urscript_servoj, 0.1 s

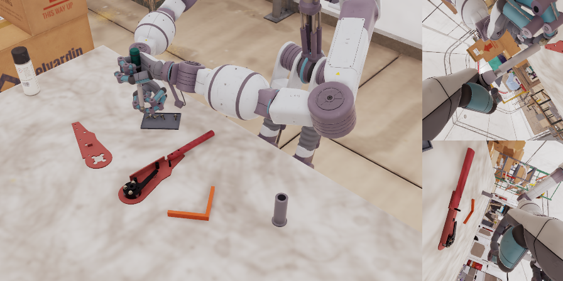R joints 10 53 -19 113 -53 31 18, 593 -204 953, 90 38 -21, -37 93 5, 0, tips 24 50 133, 27 68 135, 9 55 79. L joints 79 28 -90 109 -48 -17 26, 661 -235 1130, 87 -49 4, 49 87 -4, 0, tips 47 -77 128, 30 -52 80, 8 -50 80. Torso joints 547. Base. Camera 1337 900 1970, -52 -54 -66, -70 71 -3
servoj([0.1675, 0.9223, -0.3362, 1.9636, -0.9315, 0.5390, 0.3096]) # right
rq_move(255) # right
set_thumb([0.024, 0.050, 0.133]) # right
set_index([0.027, 0.068, 0.135]) # right
set_middle([0.009, 0.055, 0.079]) # right
servoj([1.3702, 0.4890, -1.5780, 1.8941, -0.8395, -0.2990, 0.4515]) # left
rq_move(255) # left
set_thumb([0.047, -0.077, 0.128]) # left
set_index([0.030, -0.052, 0.080]) # left
set_middle([0.008, -0.050, 0.080]) # left
set_torso([0.547])
set_base([0.000, 0.000, 0.0000])

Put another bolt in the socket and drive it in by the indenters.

set_thumb([0.028, 0.067, 0.122]) # right
set_index([0.031, 0.051, 0.123]) # right
servoj([1.3716, 0.4882, -1.5826, 1.8942, -0.8331, -0.3010, 0.4503]) # left
set_thumb([0.046, -0.080, 0.126]) # left
set_index([0.031, -0.059, 0.074]) # left
set_middle([0.008, -0.051, 0.079]) # left
